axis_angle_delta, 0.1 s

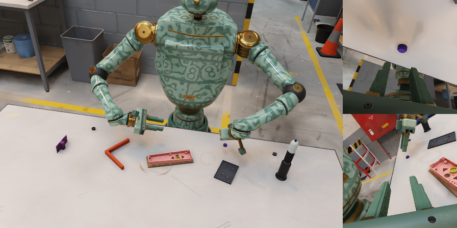R 382 -102 875, -22 95 -23, 94 15 -31, 35. L 340 208 818, -60 -17 -79, 27 -96 0, 34. Base. Camera 1409 75 1739, -79 -10 -61, -16 99 5

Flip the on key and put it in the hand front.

right rotation: 0.93 -0.02 -0.36 0.1
left position: -0.6 0.1 -1.6; rotation: -0.21 0.95 -0.22 1.7
base: 0.0 0.0 0.0
